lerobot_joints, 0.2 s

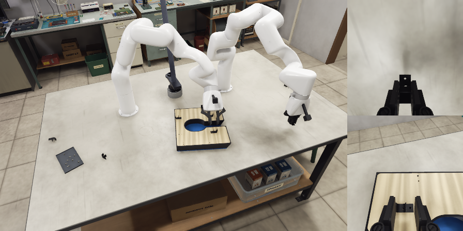R joints 73 24 -14 117 -66 49 128, 449 66 107, 74 -23 -63, -29 -96 0, 28. L joints 10 24 -28 118 18 41 -39, 553 480 63, 1 0 -100, -17 -99 0, 16. Camera 1276 -384 923, -74 21 -64, 32 95 -6
{"right_j1.pos": 72.7, "right_j2.pos": 24.3, "right_j3.pos": -13.5, "right_j4.pos": 117.1, "right_j5.pos": -65.8, "right_j6.pos": 49.4, "right_j7.pos": 128.0, "right_grip.pos": 31, "left_j1.pos": 9.8, "left_j2.pos": 24.5, "left_j3.pos": -28.0, "left_j4.pos": 117.8, "left_j5.pos": 17.6, "left_j6.pos": 41.1, "left_j7.pos": -39.1, "left_grip.pos": 18}

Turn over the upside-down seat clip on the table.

{"right_j1.pos": 66.5, "right_j2.pos": 18.8, "right_j3.pos": -12.4, "right_j4.pos": 120.0, "right_j5.pos": -56.5, "right_j6.pos": 43.5, "right_j7.pos": 115.8, "right_grip.pos": 38, "left_j1.pos": 16.2, "left_j2.pos": 15.3, "left_j3.pos": -30.1, "left_j4.pos": 125.6, "left_j5.pos": 11.5, "left_j6.pos": 41.6, "left_j7.pos": -31.8, "left_grip.pos": 10}
